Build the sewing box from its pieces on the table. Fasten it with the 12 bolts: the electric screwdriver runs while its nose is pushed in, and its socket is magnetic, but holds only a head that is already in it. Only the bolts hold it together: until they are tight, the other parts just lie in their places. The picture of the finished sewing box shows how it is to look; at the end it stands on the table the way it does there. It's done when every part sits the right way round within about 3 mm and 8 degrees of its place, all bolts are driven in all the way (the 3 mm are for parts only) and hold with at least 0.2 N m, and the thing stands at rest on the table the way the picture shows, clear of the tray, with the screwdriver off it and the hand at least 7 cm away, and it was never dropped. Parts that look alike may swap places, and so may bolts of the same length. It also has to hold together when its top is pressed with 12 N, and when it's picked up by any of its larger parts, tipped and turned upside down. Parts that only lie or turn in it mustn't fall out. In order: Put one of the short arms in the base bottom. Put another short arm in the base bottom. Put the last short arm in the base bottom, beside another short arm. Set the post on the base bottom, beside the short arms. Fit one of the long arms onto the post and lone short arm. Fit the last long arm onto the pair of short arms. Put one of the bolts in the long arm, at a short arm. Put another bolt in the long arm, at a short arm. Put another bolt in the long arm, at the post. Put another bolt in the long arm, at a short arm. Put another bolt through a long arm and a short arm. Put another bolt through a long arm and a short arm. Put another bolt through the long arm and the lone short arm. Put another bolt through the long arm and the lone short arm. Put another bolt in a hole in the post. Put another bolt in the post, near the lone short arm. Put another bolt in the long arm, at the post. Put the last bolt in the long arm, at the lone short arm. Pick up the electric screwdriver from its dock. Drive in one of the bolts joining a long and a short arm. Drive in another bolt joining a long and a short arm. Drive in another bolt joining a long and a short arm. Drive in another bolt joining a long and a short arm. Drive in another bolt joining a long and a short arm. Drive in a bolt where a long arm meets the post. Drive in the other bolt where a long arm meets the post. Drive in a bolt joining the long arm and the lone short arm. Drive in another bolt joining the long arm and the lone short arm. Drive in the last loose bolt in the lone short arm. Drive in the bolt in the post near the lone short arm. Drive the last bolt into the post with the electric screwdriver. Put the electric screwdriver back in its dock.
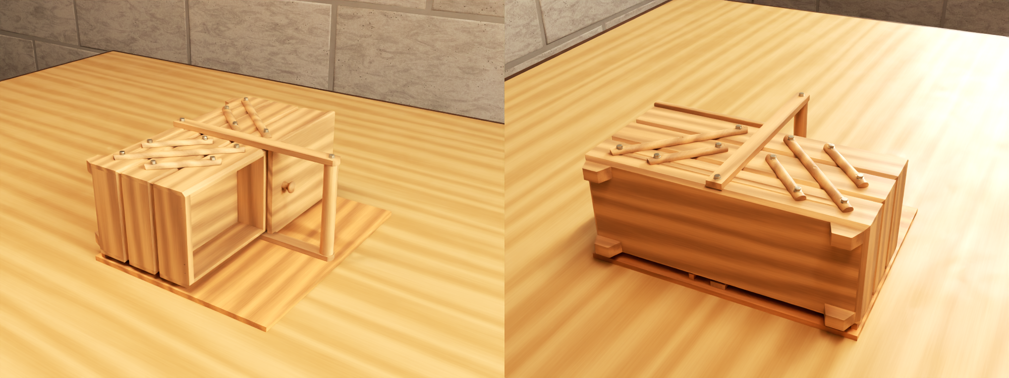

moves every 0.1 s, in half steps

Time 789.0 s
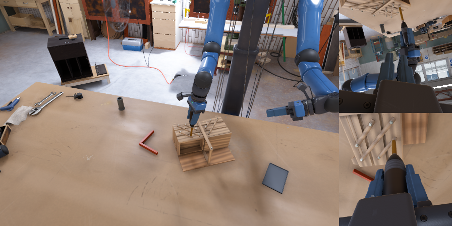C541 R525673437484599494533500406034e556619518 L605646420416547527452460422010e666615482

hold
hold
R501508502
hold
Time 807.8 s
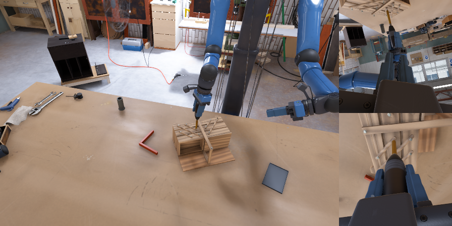C541 R533673451484599493533499406034e561629531 L605646420416547527452460422010e666615482

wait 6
R500504504
R500500504
R499500503506500500500
R500500500509500501500
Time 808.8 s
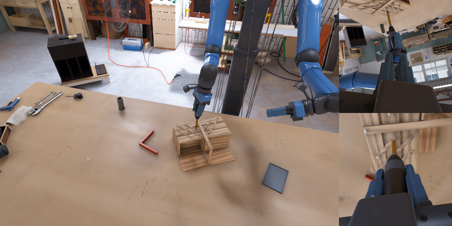C541 R533672450484599494533500406034e561628530 L605646420416547527452460422010e666615482

R501500497511500500500
R502500495511500500500
R501502493511500500500
R500502494509500501500
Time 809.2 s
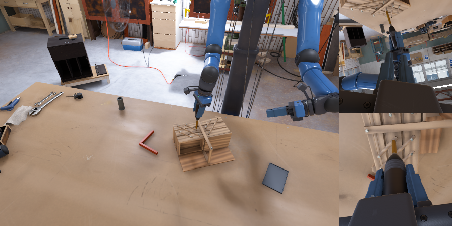C541 R533672449484599501533507406034e560625525 L605646420416547527452460422010e666615482

hold
R500502500
hold
R499506503
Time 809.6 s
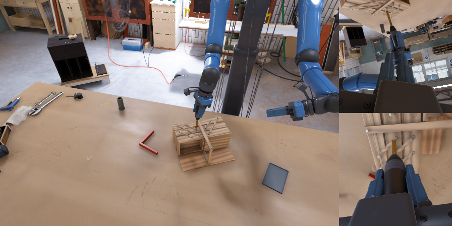C541 R534672448484599503533508406034e560624524 L605646420416547527452460422010e666615482

R499508503
hold
R498506501
R498508501
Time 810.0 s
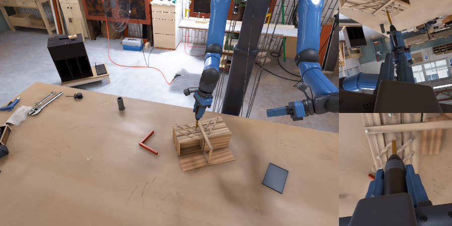C541 R534673448484599503533508406034e560625524 L605646420416547527452460422010e666615482

hold
hold
R499506503
hold
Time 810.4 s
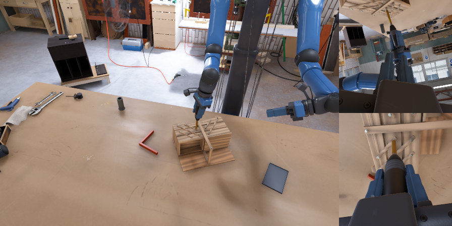C541 R533673448484599503533508406034e560625524 L605646420416547527452460422010e666615482

hold
hold
hold
R501506502
